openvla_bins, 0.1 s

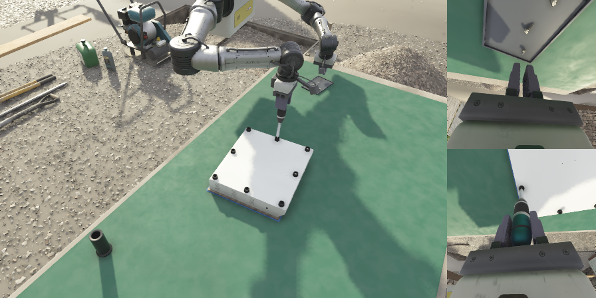R 208 -162 1073, 1 71 70, -48 62 -62, 31. L 512 -404 1583, 14 52 84, -86 -35 36, 10. Base. Camera 878, -1 -71 -70

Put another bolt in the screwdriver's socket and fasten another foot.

128 129 128 128 128 128 0 128 128 128 128 128 128 27 128 128 128
